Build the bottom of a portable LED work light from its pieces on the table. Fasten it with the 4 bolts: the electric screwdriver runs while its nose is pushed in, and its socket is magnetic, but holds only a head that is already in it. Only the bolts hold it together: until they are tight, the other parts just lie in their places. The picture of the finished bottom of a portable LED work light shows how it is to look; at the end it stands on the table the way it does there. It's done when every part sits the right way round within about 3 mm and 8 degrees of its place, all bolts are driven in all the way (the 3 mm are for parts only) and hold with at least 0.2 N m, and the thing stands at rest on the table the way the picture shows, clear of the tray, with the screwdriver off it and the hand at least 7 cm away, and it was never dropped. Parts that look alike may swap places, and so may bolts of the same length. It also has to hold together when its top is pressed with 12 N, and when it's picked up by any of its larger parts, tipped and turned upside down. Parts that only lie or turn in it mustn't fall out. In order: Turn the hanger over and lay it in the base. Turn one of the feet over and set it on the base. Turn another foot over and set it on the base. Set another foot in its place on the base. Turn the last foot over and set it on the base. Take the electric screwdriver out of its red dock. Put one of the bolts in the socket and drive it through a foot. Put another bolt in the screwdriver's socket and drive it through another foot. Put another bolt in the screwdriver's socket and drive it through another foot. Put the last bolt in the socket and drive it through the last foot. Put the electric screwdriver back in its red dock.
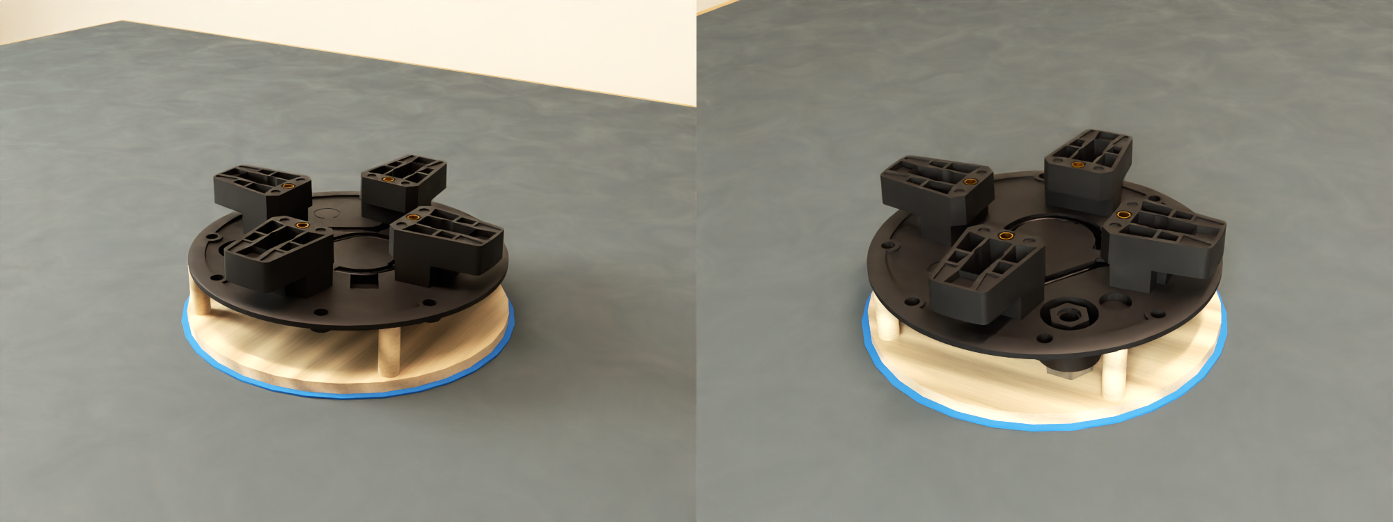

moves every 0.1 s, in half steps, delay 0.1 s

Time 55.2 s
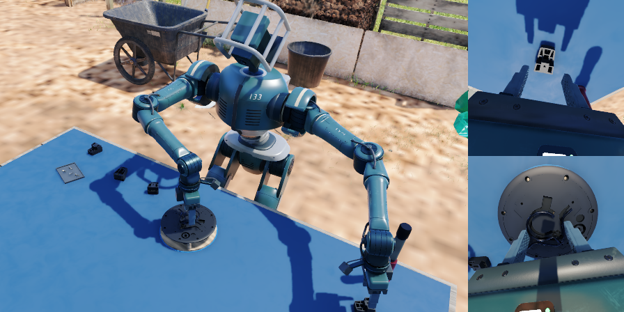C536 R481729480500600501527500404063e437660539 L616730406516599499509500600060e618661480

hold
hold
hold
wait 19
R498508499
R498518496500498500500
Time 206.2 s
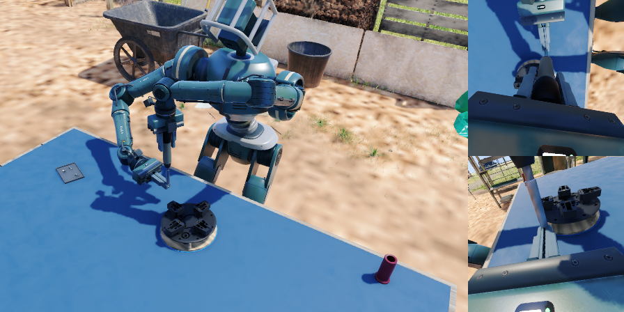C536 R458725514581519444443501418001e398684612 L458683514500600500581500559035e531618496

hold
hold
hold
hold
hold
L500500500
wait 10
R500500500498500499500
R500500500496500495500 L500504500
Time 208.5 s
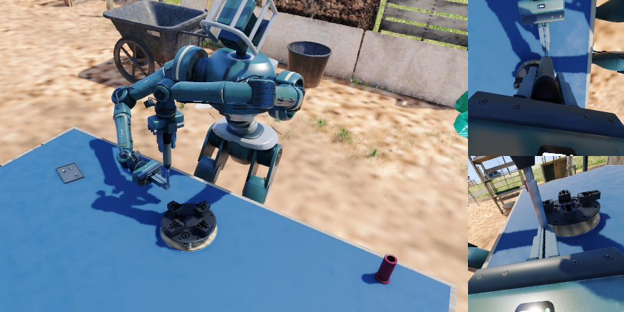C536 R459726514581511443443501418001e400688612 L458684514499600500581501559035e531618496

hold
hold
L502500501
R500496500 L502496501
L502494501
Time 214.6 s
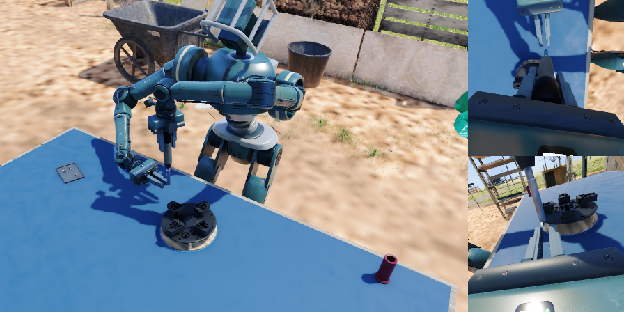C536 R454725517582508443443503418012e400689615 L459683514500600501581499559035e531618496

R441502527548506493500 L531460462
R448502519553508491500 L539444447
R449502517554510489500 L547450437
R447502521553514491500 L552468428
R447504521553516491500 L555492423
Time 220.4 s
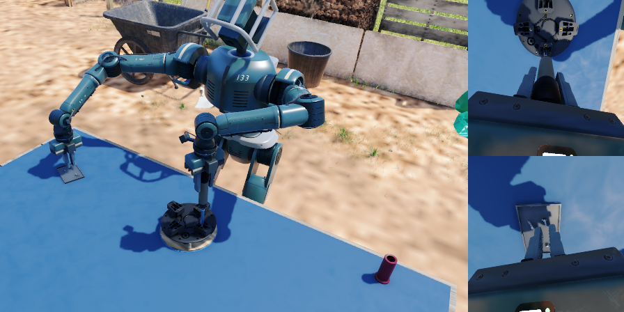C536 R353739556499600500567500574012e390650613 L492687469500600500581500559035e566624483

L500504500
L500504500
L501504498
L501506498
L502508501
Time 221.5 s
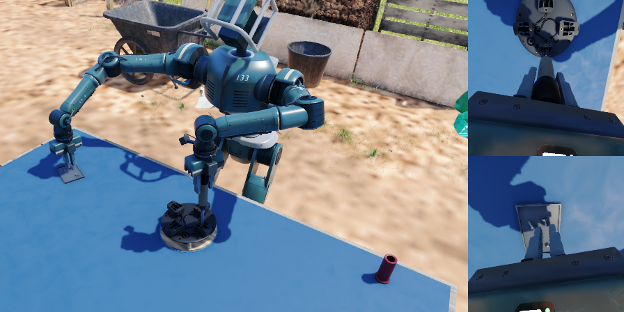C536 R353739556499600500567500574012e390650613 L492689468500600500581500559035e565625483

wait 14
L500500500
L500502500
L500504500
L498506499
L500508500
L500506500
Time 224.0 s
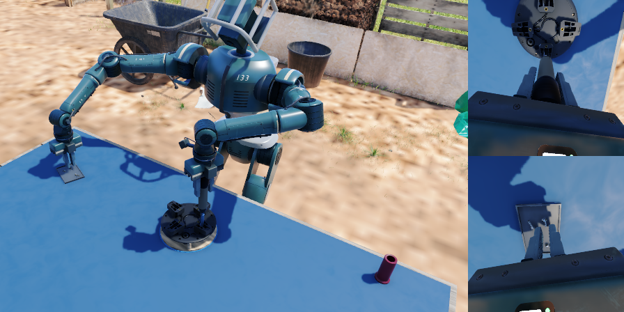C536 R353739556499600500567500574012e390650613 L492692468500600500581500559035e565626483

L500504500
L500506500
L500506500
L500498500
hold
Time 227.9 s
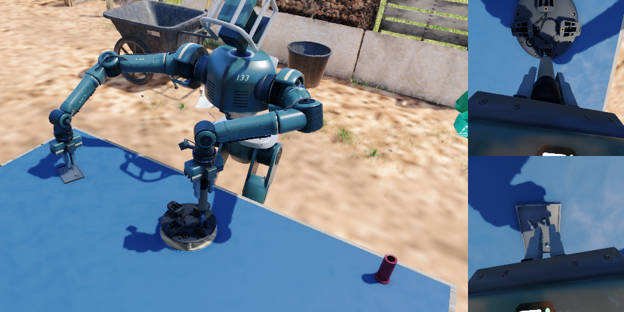C536 R353739556499600500567500574012e390650613 L492693468500600500581500559035e565627482

hold
hold
hold
hold
Le503520495
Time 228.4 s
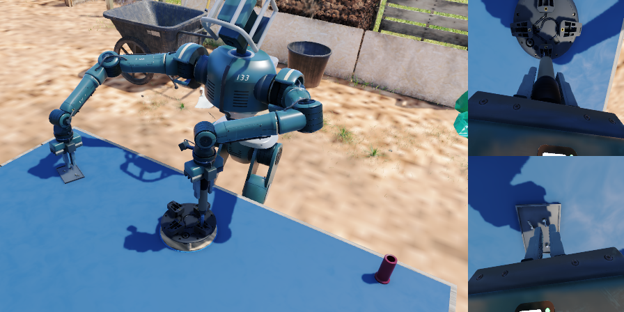C536 R353739556499600500567500574012e390650613 L492694468500600500581500559035e565627482

hold
R501504498 L501510498
R501508498
R501510498
R499510497
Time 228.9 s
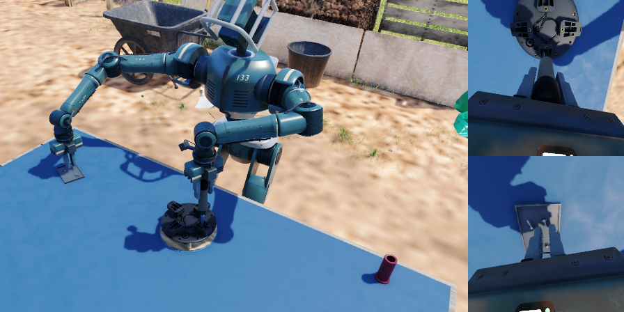C536 R354740556499600500567500574012e390651612 L492694468500600500581500559035e565629482

R499510497
R501510498 L500510500
R501510498
R500512500
R500512500
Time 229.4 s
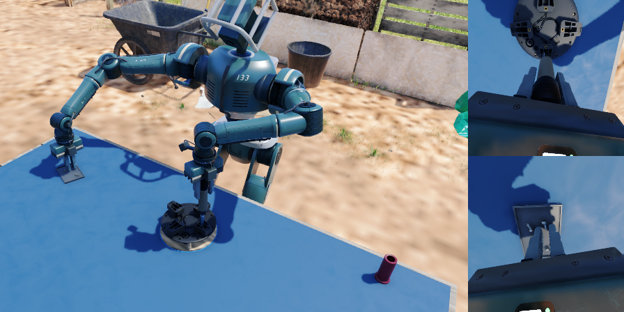C536 R354742556499600500567501574012e390652611 L492694468500600500581500559035e565630482

R501510498
R499506497 L499510497
R500500500
hold
L500508500
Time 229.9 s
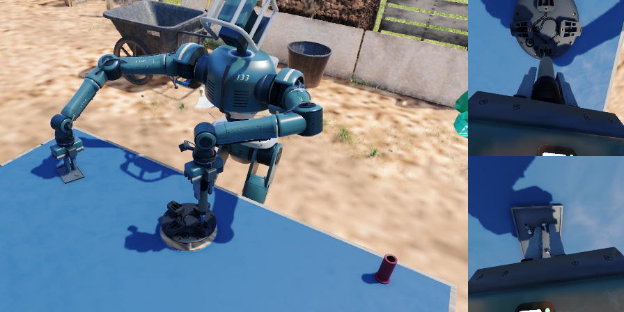C536 R354744556499600500567500574012e390653610 L492695468500600500581500559035e565630482

hold
hold
hold
R498502499500500500487
hold
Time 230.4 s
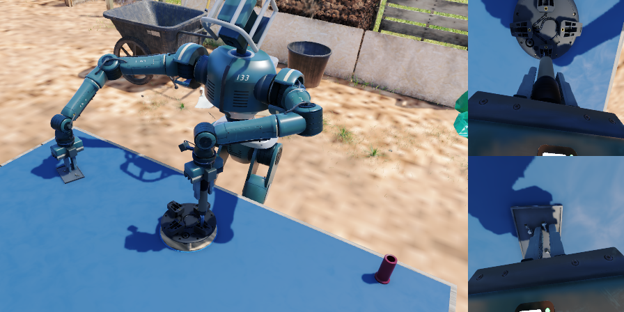C536 R354744556499600500567500574012e390653611 L492695468500600500581500559035e565630482

hold
L499510497
hold
hold
L500508500
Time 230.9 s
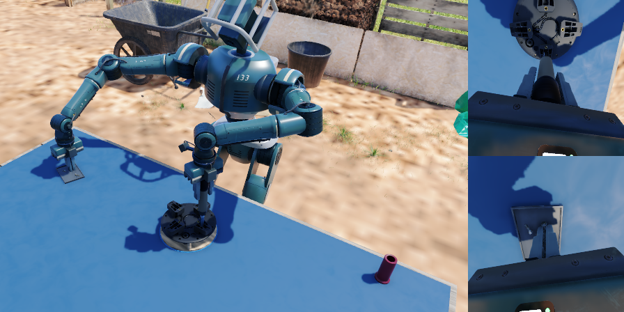C536 R354744556499600500567500574002e390653610 L492695468500600500581500559035e565630482

L500510500
hold
hold
hold
hold
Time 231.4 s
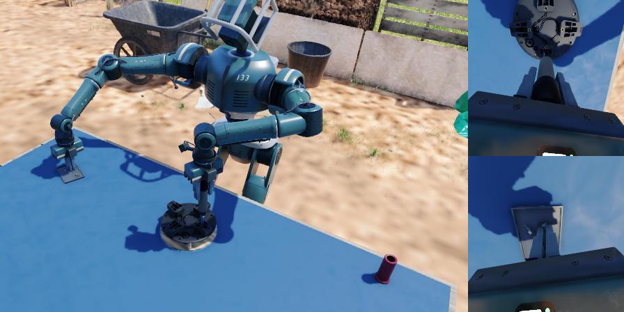C536 R354744556499600500567500574002e390653610 L492695468500600500581500559035e565630482

L501510498
hold
hold
L498510499
hold
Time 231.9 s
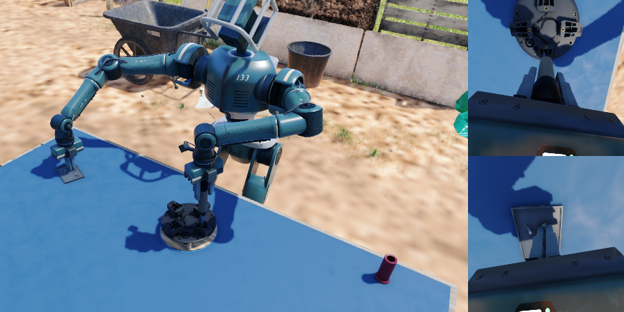C536 R354744556499600500567501574002e390653610 L492695468500600500581500559035e565630482

hold
hold
hold
hold
hold
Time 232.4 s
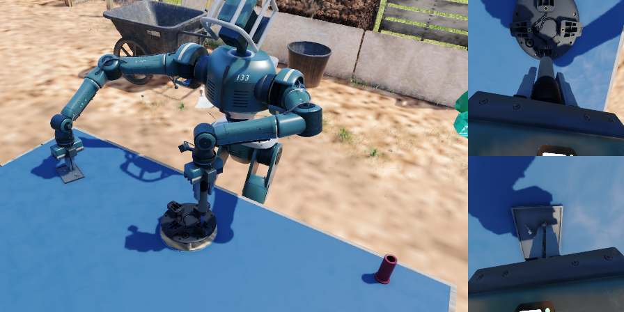C536 R354744556499600500567501574002e390653610 L492695468500600500581500559035e565630482

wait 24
R501492498 L501504498
R501474498 L501494498
R504448498498496499500 L501482498
R513426493498488496500 L502472501
R527428490493474492500 L502448501
R543456485489460487500 L501432503
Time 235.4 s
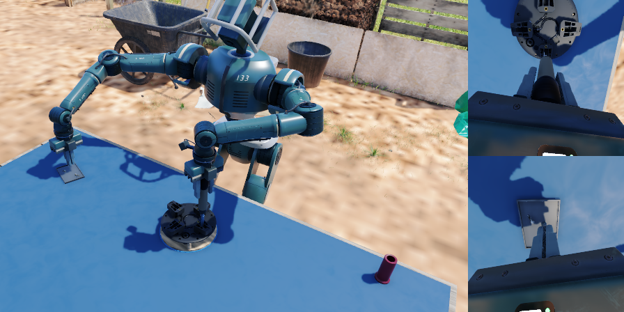C536 R355733555500600499564501577002e390648615 L492692468500600500581500559035e566629482

R552484481486452485500 L491430511
R555496480483448486500 L475446532
R557500480480448486500 L462468552
R557500480477450487500 L451484566
R556500479476450489500 L445494572e449482513
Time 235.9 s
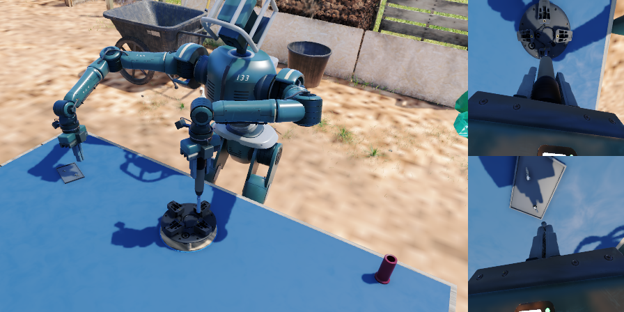C536 R369727550516598488525508597002e390648620 L487677475500600500581500559035e562622484

R554498478475450491500 L443498576
R556498479473452491500e502502505 L444500579
R557500477472452493500 L446498580e442488518
R557502480471452495500e501508503 L446498580
R557500480469452494500 L447498578500500500500
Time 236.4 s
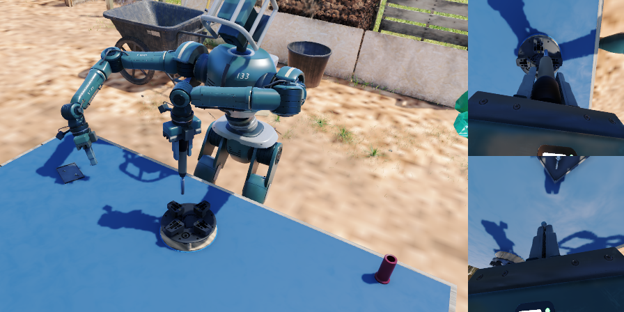C536 R384727544532592476481531593002e390650623 L472677496500600500581500559035e547618488

R556496479466454495500 L454498568
R556500479465456496500 L471508548
R557496477463458500500 L482508524
R556496479462458499500
R553498479461460501500 L499498502
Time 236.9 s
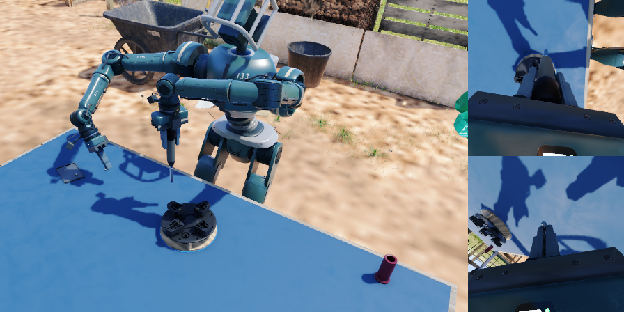C536 R400727538548581466447557562002e390653624 L462678511500600500581500559035e534617493

R552500477458460501500
R554498478458462501500
R553498479457464503500
R552498481456466505500
R554496482453466506500
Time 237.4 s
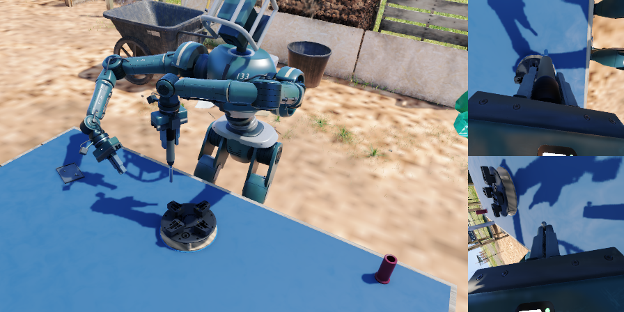C536 R415726531561567457431571513002e391658623 L461678511500600500581500559035e534617493

R554496482453468506500e501518494
R552496481452472507500
R553494479450472506500 L500498500
R555494480449474508500
R554496482449476508500
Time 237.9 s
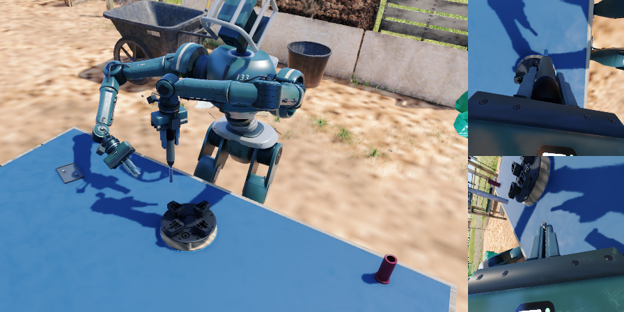C536 R429725526571549450431561462002e392665621 L461678511500600500581500559035e534618493

R554496482448478510500
R554498482448480510500
R552498481448482510500
R554498478448486510500
R560498474448488510500
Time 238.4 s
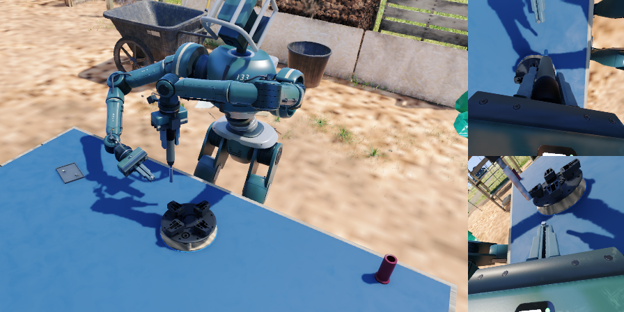C536 R444724521578530446438527426002e395676619 L461678511500600500581500559035e534618493

R559502473458490509500e518542476
R549506475479496504500
R532504479495500502500
R515502490
hold
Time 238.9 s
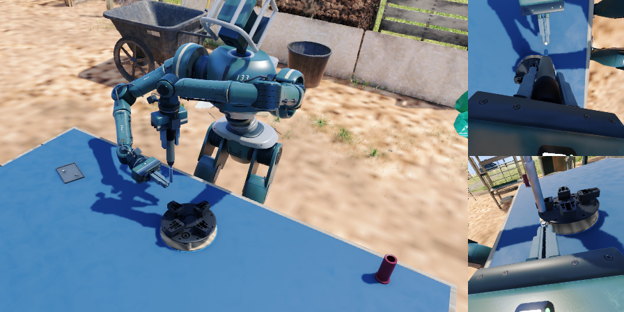C536 R458725514581519444443501418002e400685613 L461678511500600500581500559035e534618493

hold
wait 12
L499498502
L492502507
L484508512
L483510513
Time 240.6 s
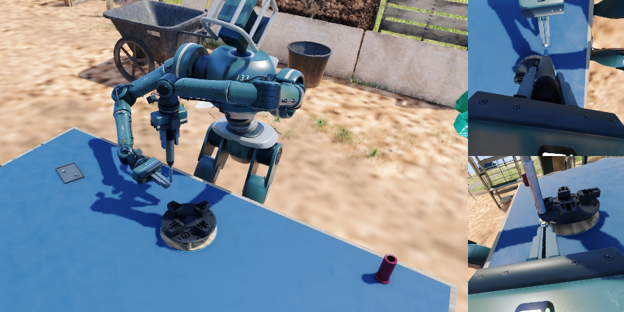C536 R458725514580519444443501418002e400685613 L461679512500600500581500559035e534618493

L490510510
R502498501 L495510504
L499508502
L500508500
L500510500
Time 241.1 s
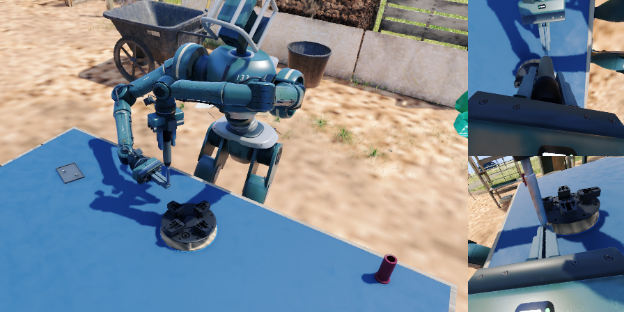C536 R458725514580520444443501418002e400685613 L458681514500600500581500559035e531619494

R501494498498498499500 L500510500
R501494498 L500510500
hold
hold
hold
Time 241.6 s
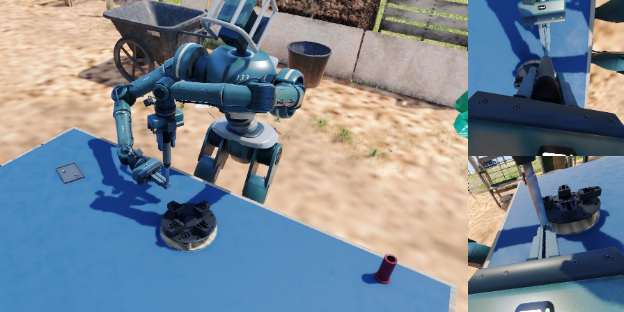C536 R458725514581520444443500418002e400685613 L458682514499600500581501559035e530620494

hold
L500502500
L500496500
L499496502
R499500502
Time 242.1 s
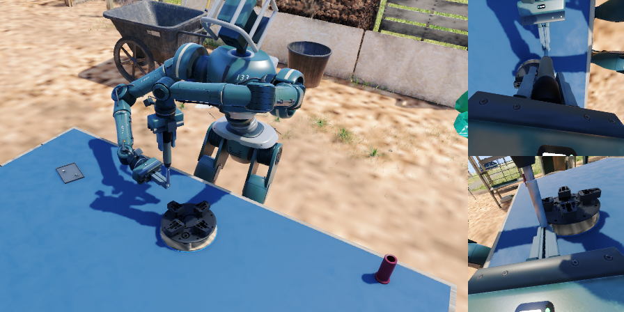C536 R459725514581519444443500418002e400685613 L458682514500600500581500559035e530620494

hold
hold
hold
hold
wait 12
R500500500499500497500 L500502500
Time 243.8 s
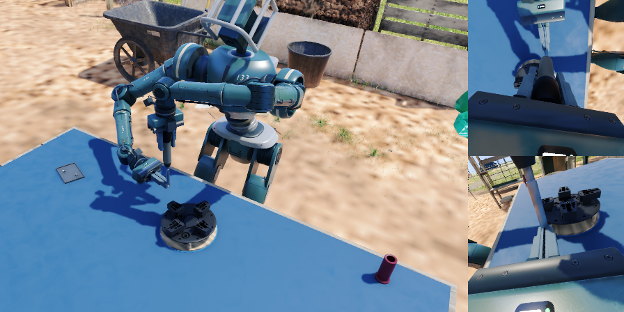C536 R458725514581519444443500418001e400685613 L458682514500600500581500559035e530620494

R500500500495500493500 L501506498
R503498499493500492500 L501508498
R503496499493500492500 L503508499
R503494499492500491500 L502506501
R500496500492500491500 L500506500
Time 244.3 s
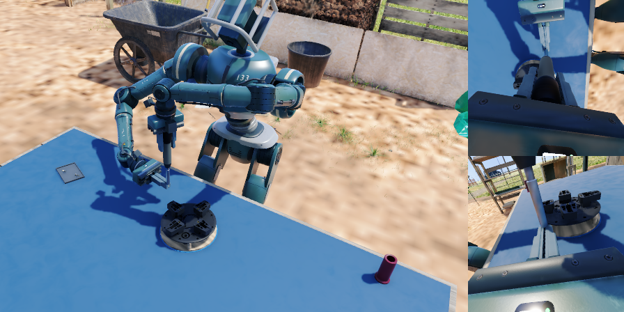C536 R459725514582512443443501418001e402688613 L458683514500600500581500559035e530620494

R500496500495500493500 L500506500
hold
L503502499
L503498499
L500496500
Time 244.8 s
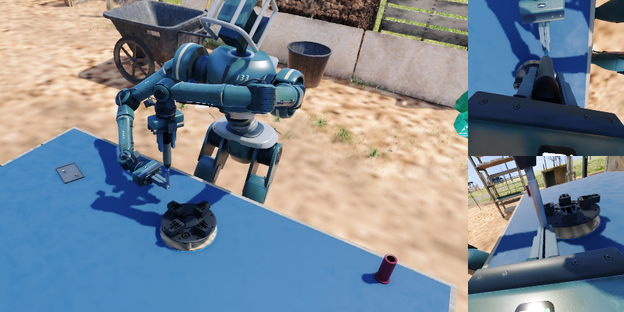C536 R459725514582507443443500418001e403691614 L458683514499600500581500559035e531620494

L500496500
L500496500
hold
hold
hold
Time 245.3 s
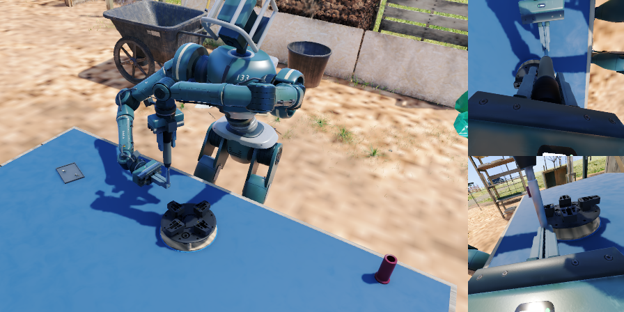C536 R459724514582507443443500418001e403691614 L458683514500600500581500559035e531620494

hold
hold
hold
hold
hold
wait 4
